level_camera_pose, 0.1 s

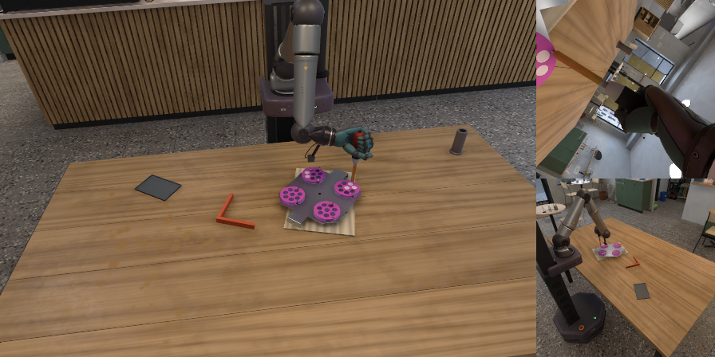R 305 694 970, 71 18 -69, 69 5 72, 0, tips 36 62 103, 20 35 72, 6 33 71, -9 31 66, -22 31 62. Base. Camera 877, -3 62 78, 100 4 0
R576673492571518431569505572000t500500500i500500500m500500500r500500500l500500500 B500500500

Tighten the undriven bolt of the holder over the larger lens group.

R576674492571517431569506572000t499503499i501512485m500510488r500510487l502509487
